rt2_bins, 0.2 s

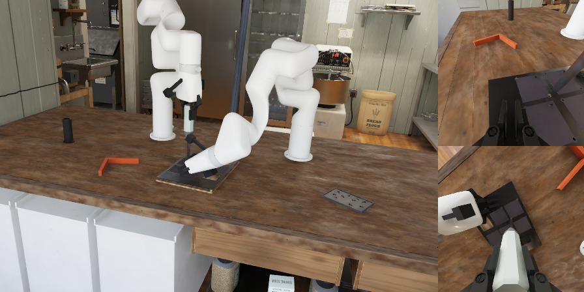R 406 -72 242, 0 1 -100, -55 -84 -1, 34. L 498 -47 55, -25 -80 -55, -95 30 0, 12. Camera 1652 373 604, -91 -24 -35, -27 96 5

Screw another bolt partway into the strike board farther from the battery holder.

0 128 128 146 128 128 128 255 127 149 146 129 128 123 228
